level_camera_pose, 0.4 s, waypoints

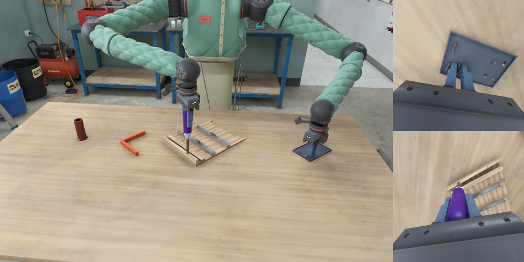R -34 572 993, -2 100 -1, -42 0 91, 33. L 498 745 1024, 0 100 1, 77 -1 64, 11. Base. Camera 760, 0 53 85, 100 0 0
R492643498498600499458500591033 L624686506500600501577499564011 B500500500

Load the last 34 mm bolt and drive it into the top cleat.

R492644498498600499458500591000 L625686506 B500499500
